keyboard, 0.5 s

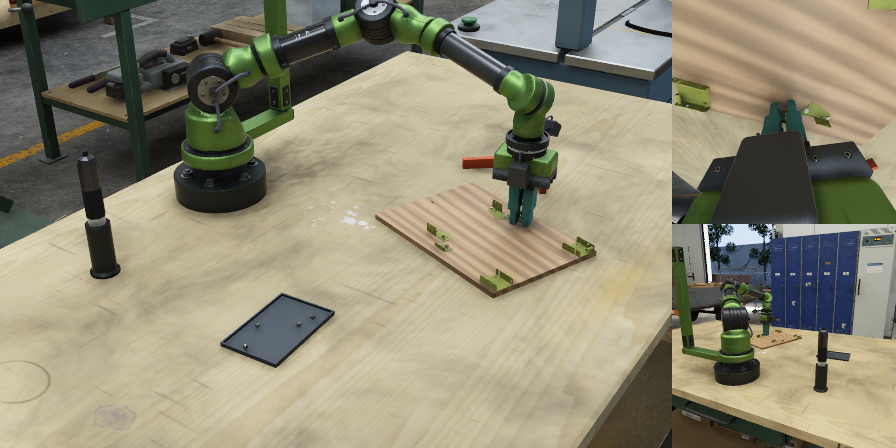R 300 720 1326, 2 100 3, -89 0 46, 11. Camera 1503, -1 48 88, 100 2 0

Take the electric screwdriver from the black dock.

> a5 r19 s3
